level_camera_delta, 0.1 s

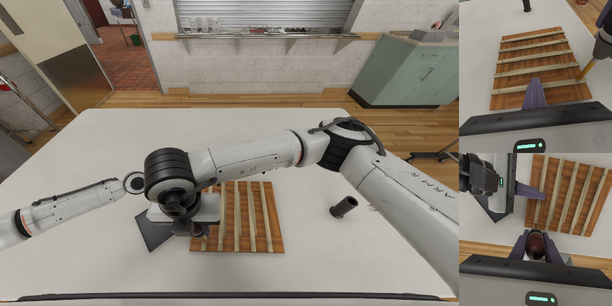R -83 436 119, 0 100 0, 100 0 0, 37. L -80 559 230, 72 70 0, -1 1 -100, 0. Base. Head 0 48. Camera 593, 0 74 67, 100 0 0

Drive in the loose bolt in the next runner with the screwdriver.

R516490500500500500463 L498507498499500502500 B500500500
